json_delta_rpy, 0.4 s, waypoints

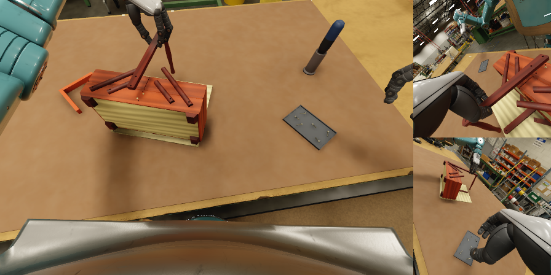R 374 -368 1009, -8 12 -99, 82 58 0, 34, tips 15 22 124, 21 71 125, 4 71 125. L 602 145 975, -2 -4 -100, 18 98 -4, 13, tips 15 -30 124, 20 -57 126, 4 -59 125. Base. Camera 157 2 1279, 46 1 -89, 2 -100 0

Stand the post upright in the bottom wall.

{"right": {"position": {"x": 0.1, "y": -0.1, "z": -0.2}, "thumb": {"thumb_x": -0.2, "thumb_y": -0.2, "thumb_z": 0.0}, "index": {"index_x": -0.7, "index_y": 0.0, "index_z": 0.0}, "middle": {"middle_x": 0.0, "middle_y": 0.1, "middle_z": 0.0}}, "left": {"position": {"x": -10.5, "y": 2.0, "z": -20.4}, "rotation": {"roll": 1.5, "pitch": -0.5, "yaw": 0.0}, "grip": 0.00, "thumb": {"thumb_x": 2.9, "thumb_y": -15.9, "thumb_z": -4.2}, "index": {"index_x": -0.5, "index_y": 12.8, "index_z": -5.1}, "middle": {"middle_x": 0.1, "middle_y": 2.2, "middle_z": -1.0}}, "base": {"forward": 0.0, "left": 0.2, "turn_left": 0.0}}
